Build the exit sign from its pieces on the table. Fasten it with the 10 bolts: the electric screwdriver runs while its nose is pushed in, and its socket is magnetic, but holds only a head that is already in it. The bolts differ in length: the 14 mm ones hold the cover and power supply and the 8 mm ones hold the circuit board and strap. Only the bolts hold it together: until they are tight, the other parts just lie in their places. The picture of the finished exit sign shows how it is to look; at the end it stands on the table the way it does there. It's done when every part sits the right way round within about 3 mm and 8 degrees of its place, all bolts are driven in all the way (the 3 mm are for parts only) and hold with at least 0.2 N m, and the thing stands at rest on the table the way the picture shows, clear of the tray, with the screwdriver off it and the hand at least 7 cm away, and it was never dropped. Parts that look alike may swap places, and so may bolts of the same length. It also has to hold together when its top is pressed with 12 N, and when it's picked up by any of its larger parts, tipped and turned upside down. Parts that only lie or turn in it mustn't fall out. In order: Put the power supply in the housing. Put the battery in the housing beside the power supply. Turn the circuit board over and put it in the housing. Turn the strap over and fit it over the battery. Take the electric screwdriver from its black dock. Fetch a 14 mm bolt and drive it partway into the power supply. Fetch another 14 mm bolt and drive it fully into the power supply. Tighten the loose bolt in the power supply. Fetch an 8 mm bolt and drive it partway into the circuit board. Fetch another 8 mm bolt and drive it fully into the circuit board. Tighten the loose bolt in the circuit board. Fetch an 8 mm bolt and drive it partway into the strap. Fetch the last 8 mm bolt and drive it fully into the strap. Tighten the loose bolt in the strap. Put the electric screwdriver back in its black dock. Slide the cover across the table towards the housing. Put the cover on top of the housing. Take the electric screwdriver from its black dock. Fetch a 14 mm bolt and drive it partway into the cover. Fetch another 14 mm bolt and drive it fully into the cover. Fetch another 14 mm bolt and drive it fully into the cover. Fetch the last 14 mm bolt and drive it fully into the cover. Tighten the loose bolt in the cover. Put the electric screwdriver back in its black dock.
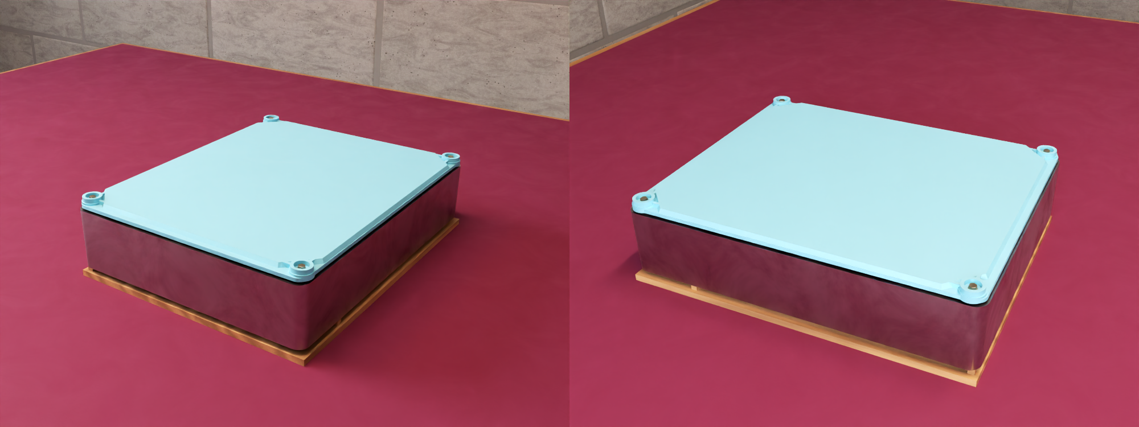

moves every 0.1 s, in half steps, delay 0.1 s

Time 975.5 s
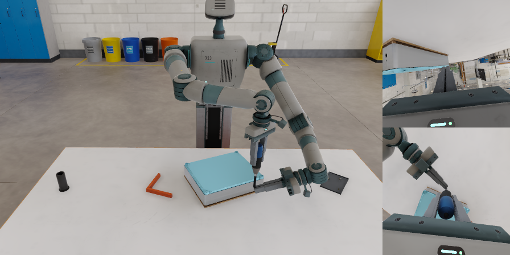C527 R566668493501600501422501437037e493602539 L566703492406534502498500400002e638666576

hold
R499496501
R499496504
hold
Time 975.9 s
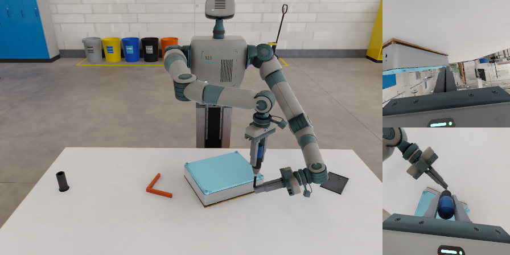C527 R566668493500600501422501437037e494602539 L567703492406534502498500400002e638666576

R496496504
hold
L499496501
hold
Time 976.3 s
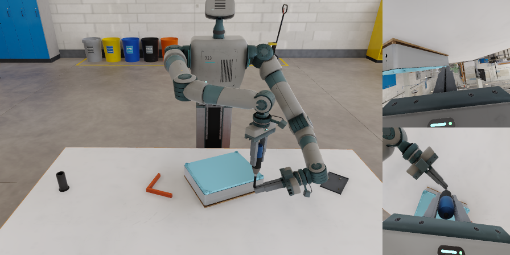C527 R566668493500600501422501437037e493602539 L567703492406534502498500400002e638666576

hold
hold
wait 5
L499498504499498499515
L499498504499498499506
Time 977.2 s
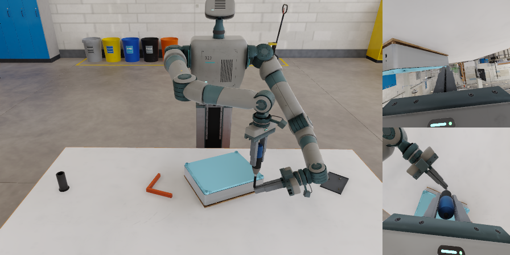C527 R566668493500600501422501437037e493602539 L566703492406534502498500400005e638666576

L499498504500500500497
L499498501500500500497
L499496501500500500497
R497482503
